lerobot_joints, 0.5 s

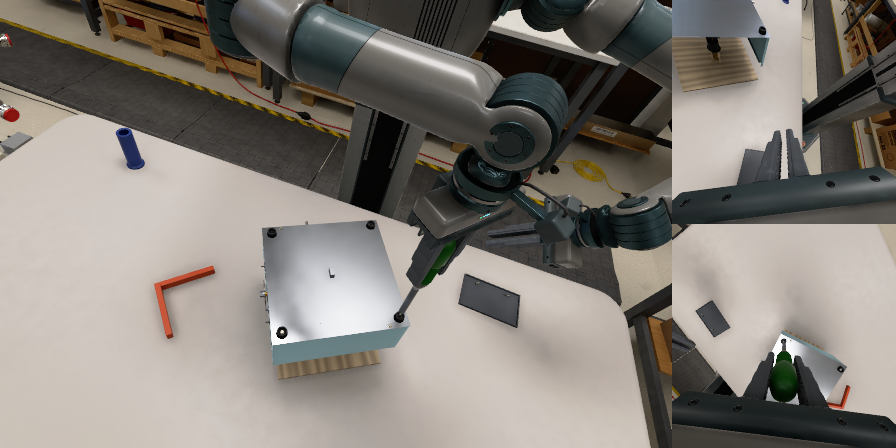R joints 92 -6 -88 72 -89 92 30, 598 163 362, 0 0 -100, 75 -67 0, 35. L joints 40 79 -65 122 108 -66 -43, 342 319 206, -25 -55 -79, -89 -18 41, 10. Torso joints 841. Base. Camera 932 75 805, -62 -11 -77, -32 94 13
{"right_j1.pos": 91.6, "right_j2.pos": -6.0, "right_j3.pos": -87.9, "right_j4.pos": 72.2, "right_j5.pos": -89.4, "right_j6.pos": 92.2, "right_j7.pos": 30.0, "right_grip.pos": 27, "left_j1.pos": 39.6, "left_j2.pos": 79.4, "left_j3.pos": -65.2, "left_j4.pos": 121.6, "left_j5.pos": 107.9, "left_j6.pos": -65.8, "left_j7.pos": -42.6, "left_grip.pos": 8, "t1.pos": 840.7, "forward.pos": 0.0, "left.pos": 0.0, "turn_left.pos": 0.0}

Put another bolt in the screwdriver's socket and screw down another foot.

{"right_j1.pos": 91.7, "right_j2.pos": -6.1, "right_j3.pos": -87.9, "right_j4.pos": 72.1, "right_j5.pos": -89.4, "right_j6.pos": 92.3, "right_j7.pos": 30.1, "right_grip.pos": 19, "left_j1.pos": 36.6, "left_j2.pos": 78.4, "left_j3.pos": -66.4, "left_j4.pos": 127.6, "left_j5.pos": 86.4, "left_j6.pos": -65.0, "left_j7.pos": -77.6, "left_grip.pos": 8, "t1.pos": 840.8, "forward.pos": -0.1, "left.pos": 0.2, "turn_left.pos": 0.0}
